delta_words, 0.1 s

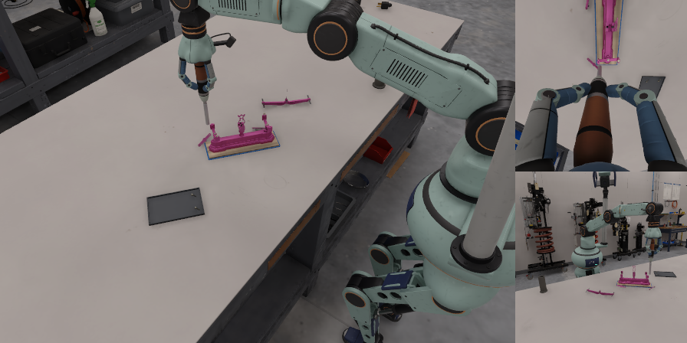R -157 607 903, 0 100 0, -26 0 -97, 22, tips 0 -25 145, 15 7 144, -15 7 144. Base. Camera 836, 0 73 69, 100 1 0

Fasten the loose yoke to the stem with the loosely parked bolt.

R left 3 down 7 away 3 tipaway 0 close 15t501530483i472477474m522485483
